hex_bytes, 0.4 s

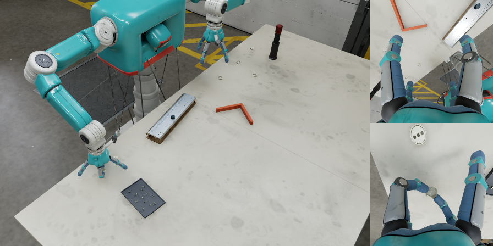R -314 1063 818, 0 100 0, 18 0 -98, 19, tips 0 -16 110, 87 0 116, 0 16 110, -86 0 117. L 120 811 1251, 0 100 0, -63 0 -78, 126, tips 0 73 123, 73 0 123, 0 -73 123, -73 0 123. Base. Camera 1091, 0 70 71, 100 0 0

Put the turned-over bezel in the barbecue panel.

B535EE702814800619F8A8008008007CC80081880080080081F80080D800800800800800800000800800800800800800800800800800800800800800800
